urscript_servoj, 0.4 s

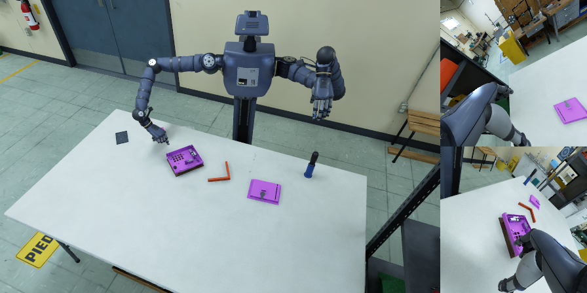R joints 43 88 -75 82 -44 61 72, 363 -503 863, 2 -1 -100, 21 98 0, 56, tips 15 -3 124, 15 93 127, 7 43 75, -10 40 66, -21 39 59. L joints 91 42 -38 92 63 -115 32, 555 287 1318, 0 0 -100, -100 0 0, 96, tips 15 12 123, 21 -106 124, 4 -106 125, -13 -107 122, -28 -104 102. Torso joints 742. Base. Camera 1526 -25 2042, -70 -7 -71, -10 100 0
servoj([0.7448, 1.5389, -1.3129, 1.4344, -0.7597, 1.0631, 1.2571]) # right
rq_move(106) # right
set_thumb([0.015, -0.003, 0.124]) # right
set_index([0.015, 0.093, 0.127]) # right
set_middle([0.007, 0.043, 0.075]) # right
set_ring([-0.010, 0.040, 0.066]) # right
set_little([-0.021, 0.039, 0.059]) # right
servoj([1.5923, 0.7361, -0.6558, 1.6088, 1.0968, -2.0035, 0.5567]) # left
rq_move(0) # left
set_thumb([0.015, 0.012, 0.123]) # left
set_index([0.021, -0.106, 0.124]) # left
set_middle([0.004, -0.106, 0.125]) # left
set_ring([-0.013, -0.107, 0.122]) # left
set_little([-0.028, -0.104, 0.102]) # left
set_torso([0.742])
set_base([0.000, 0.000, 0.0000])

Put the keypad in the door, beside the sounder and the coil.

servoj([0.6864, 1.5806, -1.3426, 1.3929, -0.7697, 1.2239, 0.9427]) # right
rq_move(131) # right
set_thumb([0.015, 0.007, 0.125]) # right
set_index([0.015, 0.092, 0.127]) # right
set_middle([0.007, 0.043, 0.072]) # right
set_ring([-0.010, 0.040, 0.063]) # right
set_little([-0.021, 0.040, 0.057]) # right
set_base([0.000, 0.000, -0.0002])
